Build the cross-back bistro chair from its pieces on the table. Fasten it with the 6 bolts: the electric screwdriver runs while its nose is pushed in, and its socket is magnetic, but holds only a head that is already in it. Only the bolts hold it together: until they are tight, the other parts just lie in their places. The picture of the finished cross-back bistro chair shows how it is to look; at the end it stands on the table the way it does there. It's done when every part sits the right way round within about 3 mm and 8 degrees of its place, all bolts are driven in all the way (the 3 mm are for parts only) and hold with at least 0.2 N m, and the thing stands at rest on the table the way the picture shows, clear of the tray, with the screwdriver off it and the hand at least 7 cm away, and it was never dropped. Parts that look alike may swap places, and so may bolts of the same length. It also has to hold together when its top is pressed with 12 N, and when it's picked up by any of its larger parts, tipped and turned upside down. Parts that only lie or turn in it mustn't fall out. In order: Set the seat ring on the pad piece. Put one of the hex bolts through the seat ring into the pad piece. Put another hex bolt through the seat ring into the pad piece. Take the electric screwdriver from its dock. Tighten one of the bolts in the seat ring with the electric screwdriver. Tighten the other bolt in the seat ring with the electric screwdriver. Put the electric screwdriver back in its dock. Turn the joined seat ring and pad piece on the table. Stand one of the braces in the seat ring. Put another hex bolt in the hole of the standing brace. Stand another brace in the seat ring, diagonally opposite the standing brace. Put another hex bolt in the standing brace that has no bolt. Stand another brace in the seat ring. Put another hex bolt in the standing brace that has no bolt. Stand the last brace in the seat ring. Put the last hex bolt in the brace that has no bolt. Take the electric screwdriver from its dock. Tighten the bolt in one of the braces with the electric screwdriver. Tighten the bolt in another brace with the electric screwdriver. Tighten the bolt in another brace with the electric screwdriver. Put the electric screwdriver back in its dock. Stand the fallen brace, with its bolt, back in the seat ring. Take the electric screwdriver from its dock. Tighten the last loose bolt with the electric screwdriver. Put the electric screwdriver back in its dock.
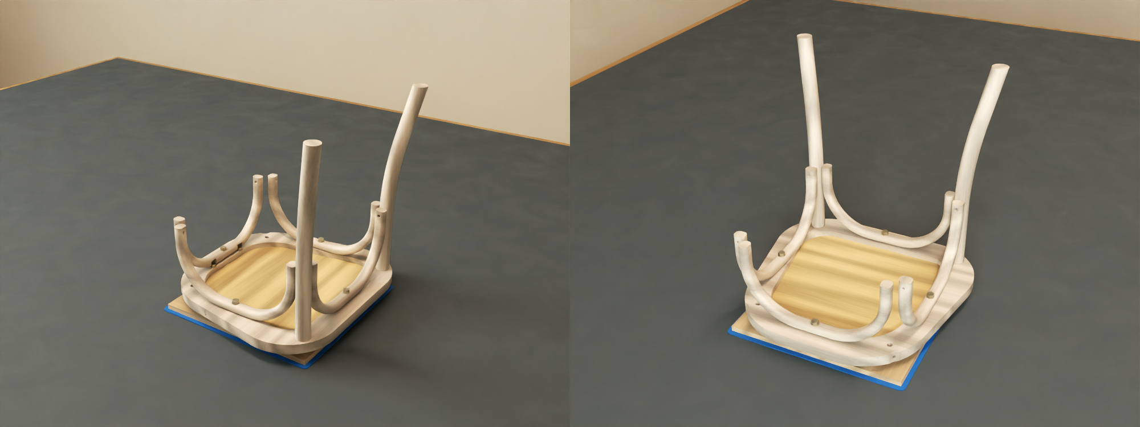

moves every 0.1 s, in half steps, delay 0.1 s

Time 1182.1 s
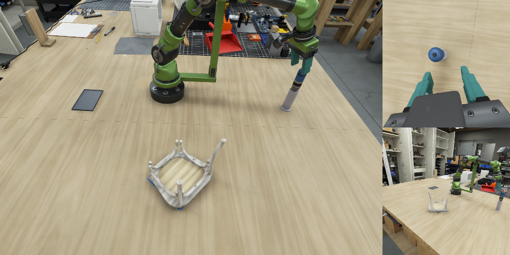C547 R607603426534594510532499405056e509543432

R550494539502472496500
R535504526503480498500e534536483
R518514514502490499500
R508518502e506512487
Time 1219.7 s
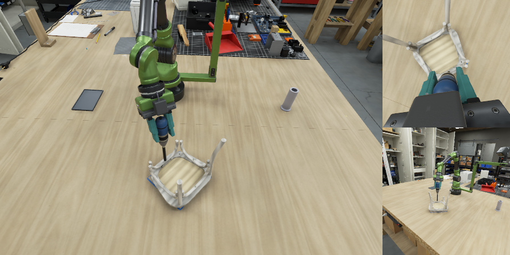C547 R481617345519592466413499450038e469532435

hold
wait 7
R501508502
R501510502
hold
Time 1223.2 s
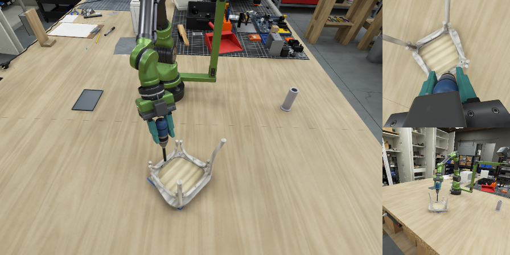C547 R481618345519592466413500450038e469533435

hold
R502510503
hold
R501510502
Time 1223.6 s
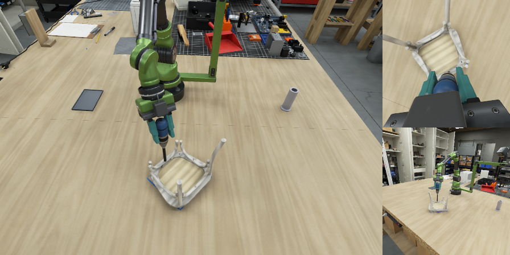C547 R481618345519592466413499450038e469533435

R501510502
hold
hold
R502510503
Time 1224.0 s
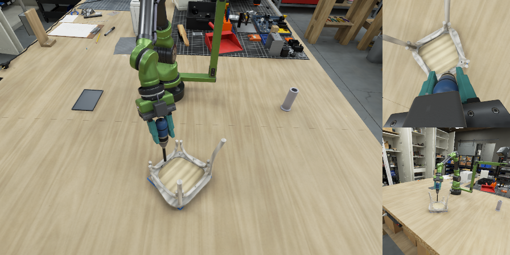C547 R481618345519592467413500450038e469533435

hold
R501510502
R501510502
hold
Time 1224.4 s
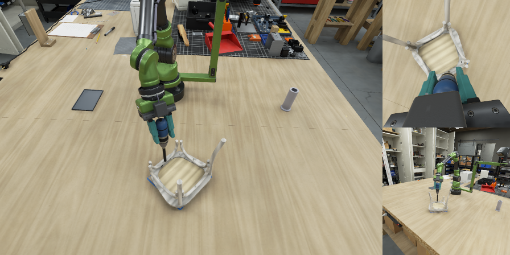C547 R481619345519592467413500450038e469533435

hold
hold
hold
R502510503
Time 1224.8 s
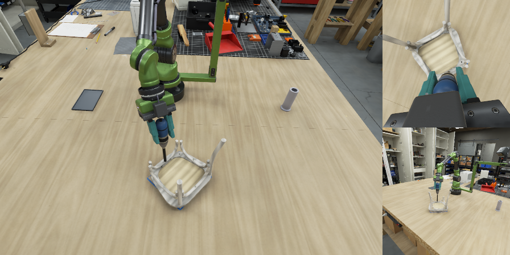C547 R481619345519592467413500450038e469533435

hold
hold
R501510502
hold
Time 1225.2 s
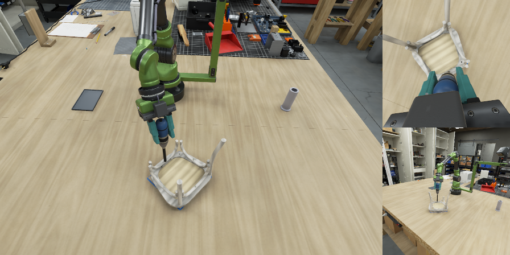C547 R481619345519592466413499450038e469533435

hold
hold
hold
hold
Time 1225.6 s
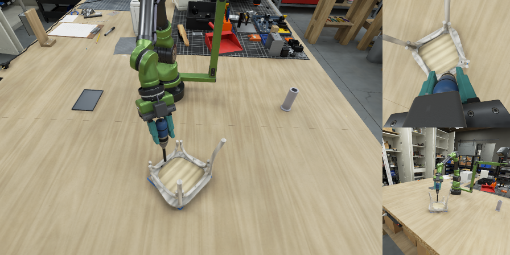C547 R481619345519592467414500450038e469533434

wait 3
R501498502
R501484502
R501480502
R501474502
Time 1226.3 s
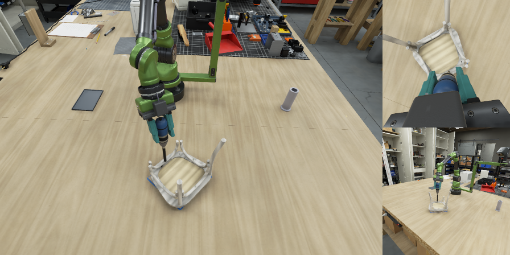C547 R481617345519592467413500450038e469532435

R500480500
R500488500
R500492500
hold
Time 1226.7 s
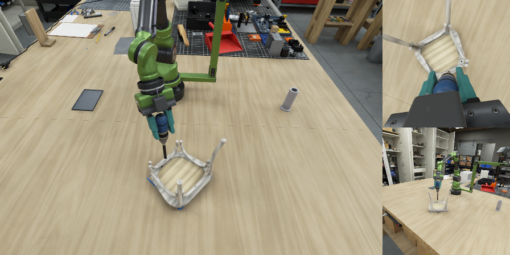C547 R481614345519592467413500450038e469532436

hold
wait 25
R500490500
R500478500
R501474478500508500500
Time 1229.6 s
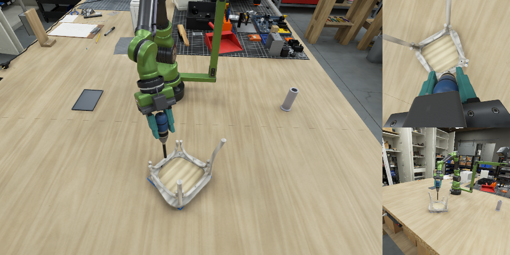C547 R481612345519592467413500450038e470532437

R502482450500516500500
R502492423500522500500
R501496410497526499500
R501498415497524499500
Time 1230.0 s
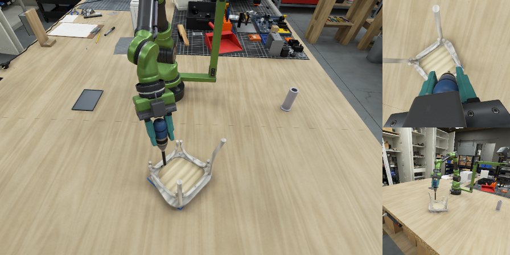C547 R481609333515593465408501462038e469534430

R502498428497520499500
R504504453497514499500
R501514478
R501514494
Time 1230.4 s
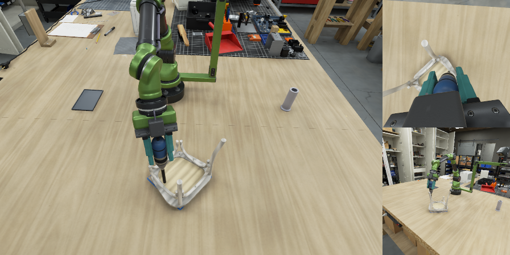C547 R482610320511592462403500474038e470540417

R502510499
hold
hold
hold
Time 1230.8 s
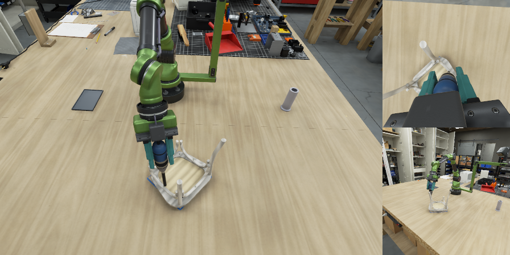C547 R482612319511592462403500474038e470540416

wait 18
R498500501
R498504501
R496508500
R495508503
R495504503
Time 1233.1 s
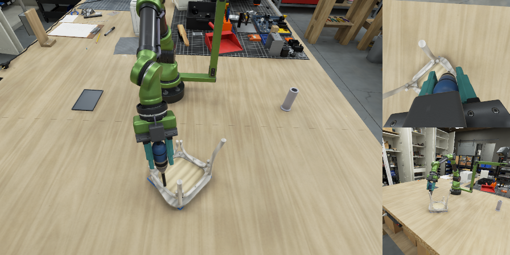C547 R481613319511592462403500474038e470540416

R497502502
R497504502
R498504501
R500504500
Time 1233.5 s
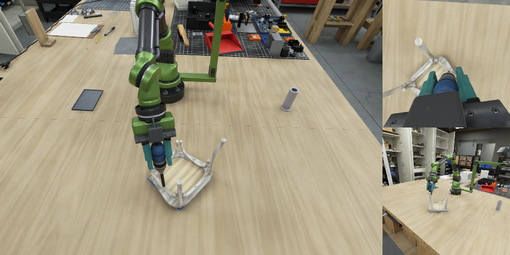C547 R480615320511592462403500474038e470540416

R501502502
R501500502
R500500500
hold
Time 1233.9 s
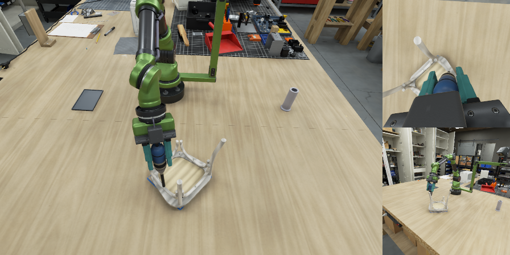C547 R481616320511592462403500474038e470540416

R498502501
hold
hold
R497504499
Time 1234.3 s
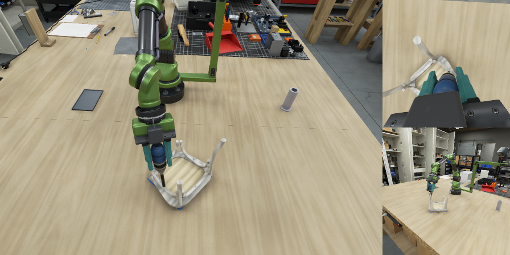C547 R480616320511592462404501474038e470540416

R499504498
hold
R499506498
hold
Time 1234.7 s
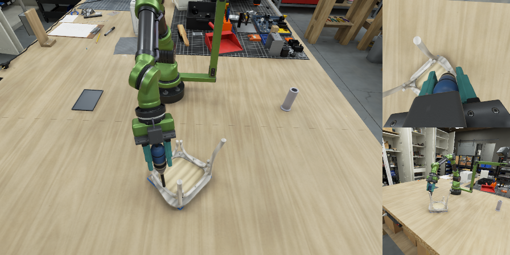C547 R481616320511592462404501474038e470540416

R497506499
R498506501
hold
hold
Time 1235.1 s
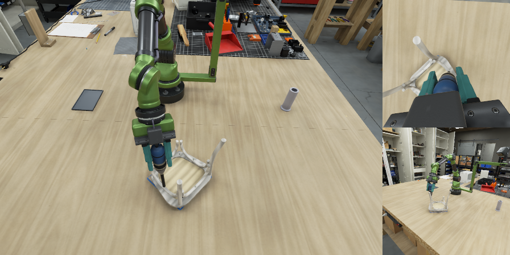C547 R480616320511592462404501474038e469540416

R499508498
hold
hold
hold
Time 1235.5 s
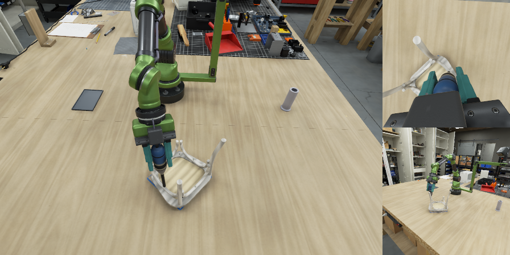C547 R481616320512592462404501474038e470540416

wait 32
R497504499
R497500499
R497500499
R497500499
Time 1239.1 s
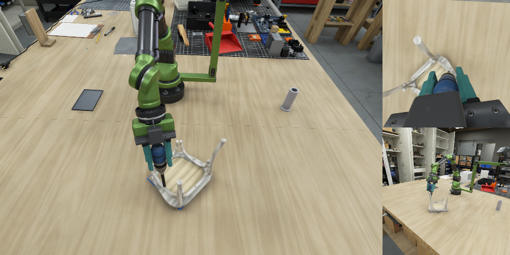C547 R481616320512592462404501474038e470540416

R497498499
hold
R500498500
hold
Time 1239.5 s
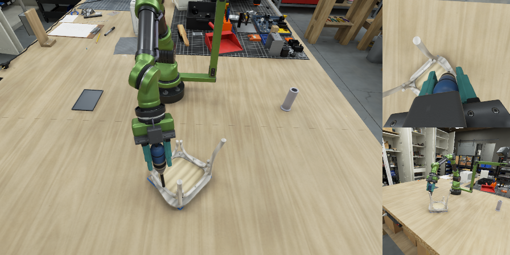C547 R480616320511592462403501474038e470540416

R500498500
hold
hold
hold
